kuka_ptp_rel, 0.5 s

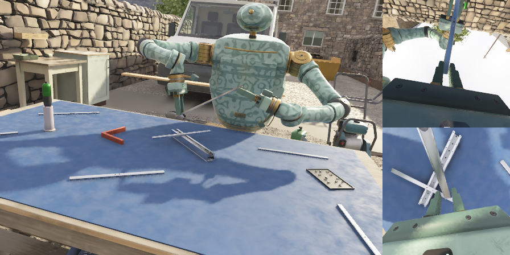R joints 106 56 -100 110 -111 82 -59, 503 -222 152, 11 22 -97, 99 -3 11, 25. L joints 62 38 -65 94 -21 54 54, 497 14 272, -6 -95 30, 99 -3 11, 14. Torso joints 255. Base. Camera 1591 111 457, -92 -24 -31, -27 96 9

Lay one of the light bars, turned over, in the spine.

R: GRIP(0.0)
L: PTP_REL {A1 0.01, A2 0.12, A3 0.00, A4 0.22, A5 0.04, A6 -0.21, A7 0.14}
L: GRIP(37.7)
